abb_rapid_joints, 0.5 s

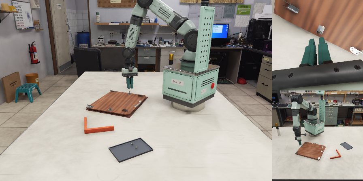R joints -17 49 6 119 -8 15 56, 362 128 61, -6 2 -100, 45 89 -1, 10. Camera -596 1012 487, 67 -66 -33, -70 -72 1
MoveAbsJ [-17.2,49.1,6.0,118.7,-8.2,15.1,56.0], vmax, fine, tool0;
g_MoveTo 10.5;

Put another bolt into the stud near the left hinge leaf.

MoveAbsJ [-21.9,49.2,3.8,119.7,-17.2,11.2,47.6], vmax, fine, tool0;
